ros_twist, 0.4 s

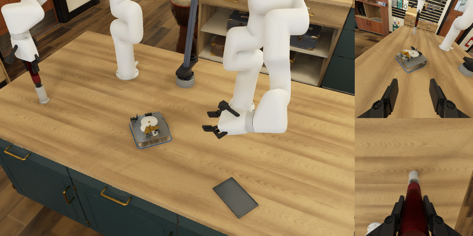R 443 -579 963, 2 0 -100, 0 -100 0, 36. L 402 283 929, 1 -94 -35, -97 -9 21, 60. Camera 1240 533 1739, -67 -31 -68, -43 90 0

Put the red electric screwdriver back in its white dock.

right_twist: {linear: {x: 0.000, y: -0.002, z: -0.016}, angular: {x: 0.00, y: 0.00, z: 0.00}}
right_gripper: {position: 0.020}
left_twist: {linear: {x: 0.000, y: 0.000, z: 0.000}, angular: {x: 0.00, y: 0.00, z: 0.00}}
left_gripper: {position: 0.060}
